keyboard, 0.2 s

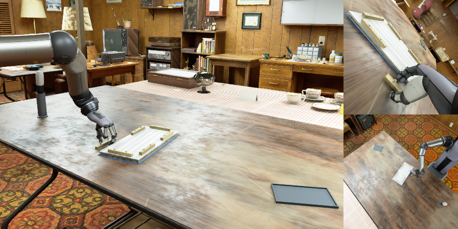R -235 422 1120, 1 100 1, 90 0 -43, 32, tips 12 17 105, 20 62 105, 5 62 105, -8 34 54. Base. Camera 438, 0 27 96, 100 -1 0

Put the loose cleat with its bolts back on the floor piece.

> x3 index 0 -1 0 middle 0 -2 0
